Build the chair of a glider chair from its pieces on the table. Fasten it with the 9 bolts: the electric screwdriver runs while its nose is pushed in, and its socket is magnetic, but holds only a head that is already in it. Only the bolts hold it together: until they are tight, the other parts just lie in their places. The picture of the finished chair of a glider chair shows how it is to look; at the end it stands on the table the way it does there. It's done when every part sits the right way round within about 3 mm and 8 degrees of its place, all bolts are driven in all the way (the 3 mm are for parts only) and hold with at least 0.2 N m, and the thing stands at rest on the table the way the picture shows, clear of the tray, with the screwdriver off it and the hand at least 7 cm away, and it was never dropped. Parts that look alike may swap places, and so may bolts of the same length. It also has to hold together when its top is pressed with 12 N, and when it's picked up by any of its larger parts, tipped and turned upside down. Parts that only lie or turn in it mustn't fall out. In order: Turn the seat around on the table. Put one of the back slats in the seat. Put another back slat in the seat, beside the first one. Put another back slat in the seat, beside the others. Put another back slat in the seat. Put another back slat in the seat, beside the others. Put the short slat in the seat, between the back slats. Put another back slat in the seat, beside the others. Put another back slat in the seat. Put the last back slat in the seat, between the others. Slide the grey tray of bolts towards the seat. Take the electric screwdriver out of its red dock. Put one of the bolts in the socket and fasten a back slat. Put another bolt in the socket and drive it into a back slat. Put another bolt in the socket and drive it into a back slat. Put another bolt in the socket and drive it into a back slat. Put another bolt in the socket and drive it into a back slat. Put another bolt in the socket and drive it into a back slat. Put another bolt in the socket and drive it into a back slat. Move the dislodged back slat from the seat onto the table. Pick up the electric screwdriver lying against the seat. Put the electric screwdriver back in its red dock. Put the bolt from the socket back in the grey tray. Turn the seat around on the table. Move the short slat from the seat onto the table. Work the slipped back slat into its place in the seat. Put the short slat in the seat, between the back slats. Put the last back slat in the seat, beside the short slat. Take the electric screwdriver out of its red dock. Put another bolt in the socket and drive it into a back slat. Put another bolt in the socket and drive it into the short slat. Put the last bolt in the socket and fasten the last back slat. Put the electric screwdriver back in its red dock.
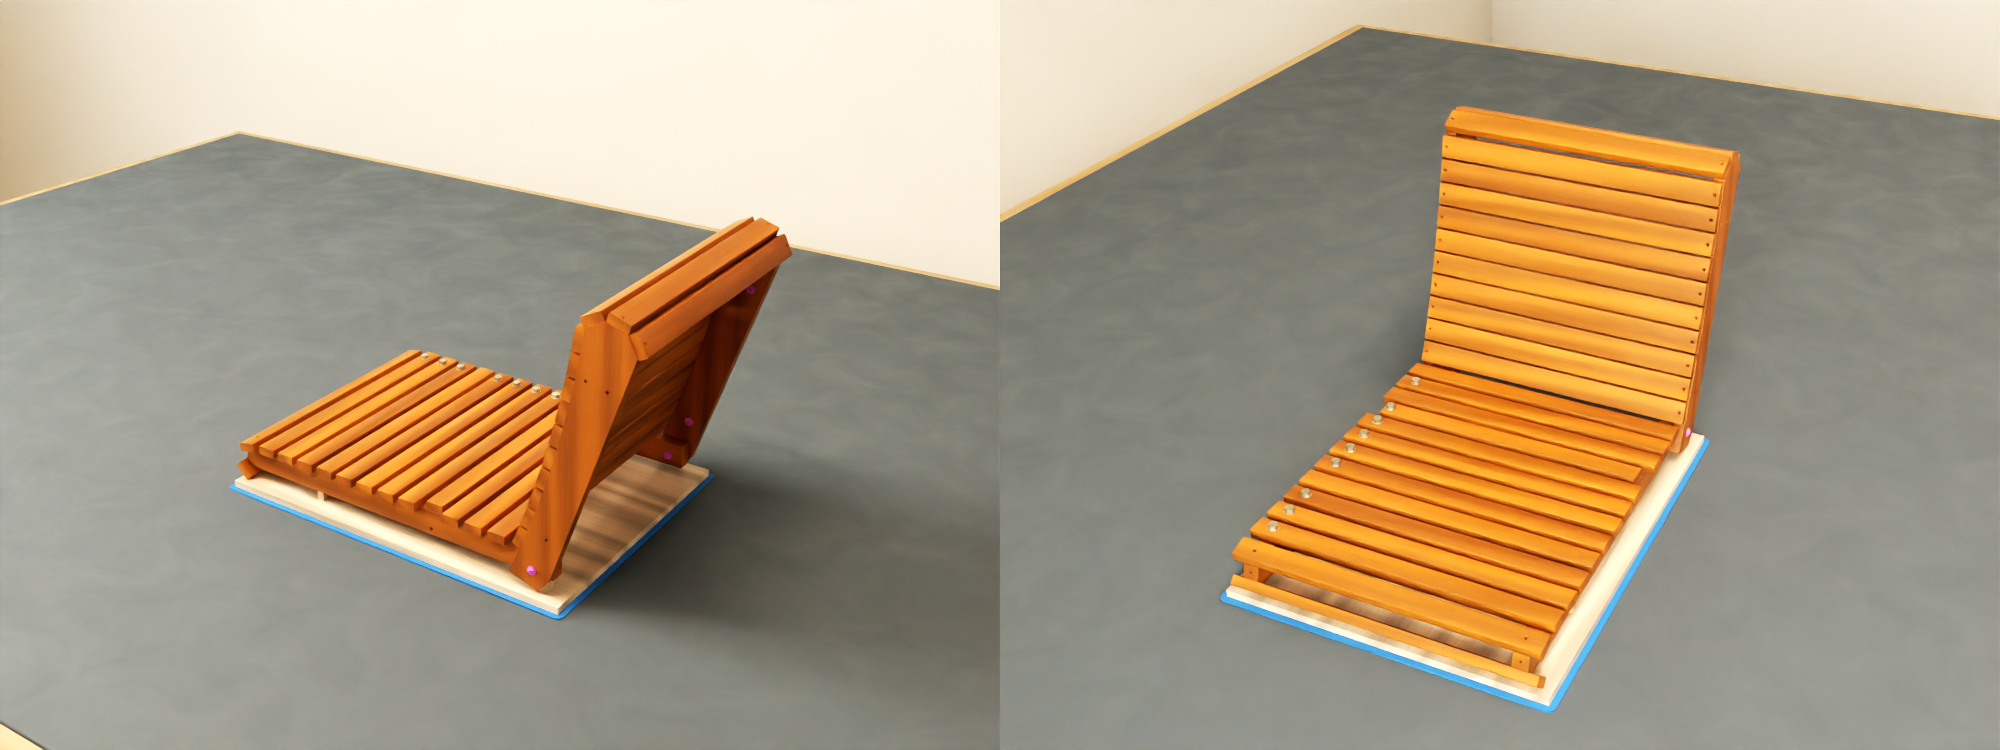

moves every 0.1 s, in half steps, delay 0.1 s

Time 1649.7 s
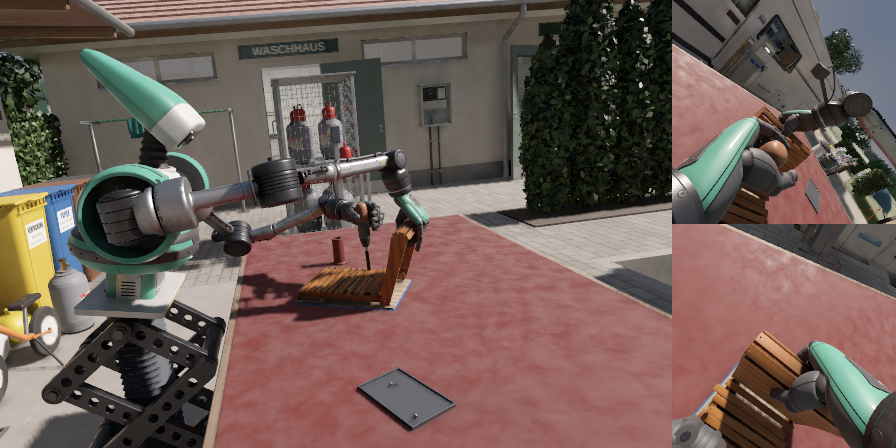C513 R541585544464591520589540478000t520534625i521548623m504544623r488548620l473584610e469531486 L517568558499505400400496500029t515476625i521432625m504432625r488431621l473429609e413591618

hold
hold
hold
hold
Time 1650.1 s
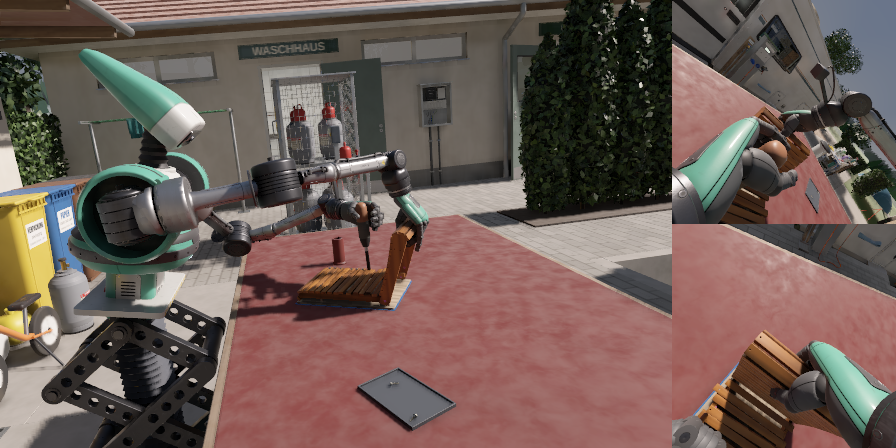C513 R541585544464591520589540478000t520534625i521548623m504544623r488547620l473584610e469531486 L517568558499505400400496500029t515476625i521432625m504432625r488431621l473429609e413591618

hold
hold
hold
hold
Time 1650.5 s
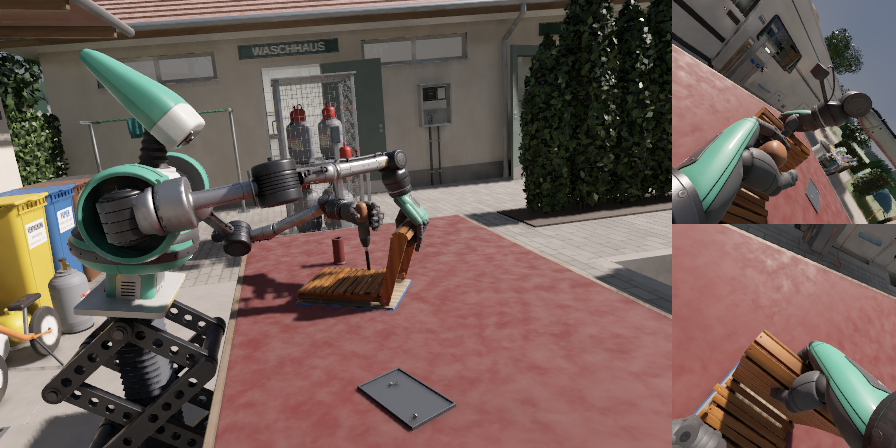C513 R541585544464591520589540478000t519534625i521548623m504544623r488547620l473584610e469532486 L517568558499505400400496500029t515476625i521432625m504432625r488431621l473429609e413591618

hold
hold
hold
hold
